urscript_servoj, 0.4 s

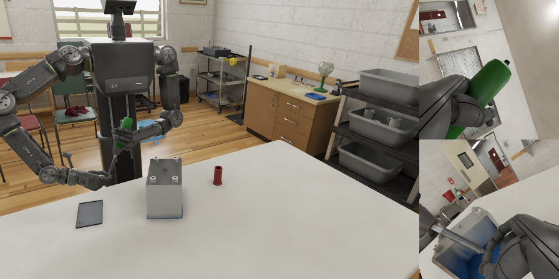R joints 47 62 -100 88 13 43 117, 386 -179 173, -34 91 -26, 94 33 -8, 0, tips 15 34 89, 16 45 91, 5 38 53, -9 36 47, -18 35 43. L joints 11 5 -74 91 63 63 37, 368 -137 349, 38 -72 58, -82 -55 -14, 0, tips 13 -45 102, 17 -64 105, 4 -38 104, -10 -50 102, -23 -51 91. Torso joints 857. Base. Camera 1340 -369 791, -74 51 -44, 54 84 5
servoj([0.8215, 1.0884, -1.7534, 1.5366, 0.2314, 0.7441, 2.0501]) # right
rq_move(255) # right
set_thumb([0.015, 0.034, 0.089]) # right
set_index([0.016, 0.045, 0.091]) # right
set_middle([0.005, 0.038, 0.053]) # right
set_ring([-0.009, 0.036, 0.047]) # right
set_little([-0.018, 0.035, 0.043]) # right
servoj([0.1921, 0.0904, -1.2907, 1.5933, 1.1032, 1.0974, 0.6484]) # left
rq_move(255) # left
set_thumb([0.013, -0.045, 0.102]) # left
set_index([0.017, -0.064, 0.105]) # left
set_middle([0.004, -0.038, 0.104]) # left
set_ring([-0.010, -0.050, 0.102]) # left
set_little([-0.023, -0.051, 0.091]) # left
set_torso([0.857])
set_base([0.000, 0.000, 0.0000])

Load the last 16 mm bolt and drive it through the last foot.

servoj([0.8229, 1.0922, -1.7525, 1.5483, 0.2313, 0.7359, 2.0500]) # right
set_thumb([0.016, 0.039, 0.087]) # right
set_index([0.016, 0.041, 0.090]) # right
set_little([-0.018, 0.035, 0.044]) # right
servoj([0.1913, 0.0911, -1.2896, 1.5977, 1.1052, 1.0929, 0.6425]) # left
set_thumb([0.013, -0.071, 0.087]) # left
set_index([0.017, -0.057, 0.105]) # left
set_middle([0.005, -0.028, 0.099]) # left
set_base([0.000, 0.000, -0.0002])
